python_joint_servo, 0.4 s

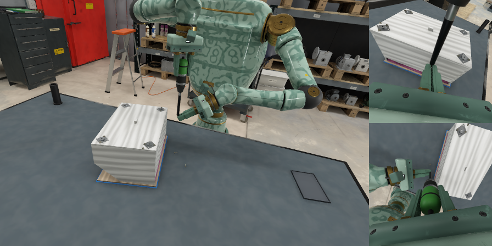R joints 96 7 -81 84 134 -124 65, 453 22 361, 0 -1 -100, 82 -57 0, 34. L joints 43 42 -74 116 25 -39 -132, 444 30 177, 55 -66 -51, -77 -64 0, 2. Torso joints 389. Base. Camera 1068 385 574, -76 -41 -51, -52 85 10
right.servo_j([1.680, 0.114, -1.415, 1.460, 2.335, -2.159, 1.138])
right.gripper.move(0.034)
left.servo_j([0.742, 0.732, -1.297, 2.030, 0.437, -0.678, -2.304])
left.gripper.move(0.002)
torso.move(0.389)
base.move(0.000, 0.000, 0.000)

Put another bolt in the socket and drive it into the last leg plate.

right.servo_j([1.681, 0.114, -1.414, 1.463, 2.334, -2.158, 1.139])
right.gripper.move(0.025)
left.servo_j([0.743, 0.731, -1.298, 2.027, 0.438, -0.675, -2.305])
left.gripper.move(0.009)
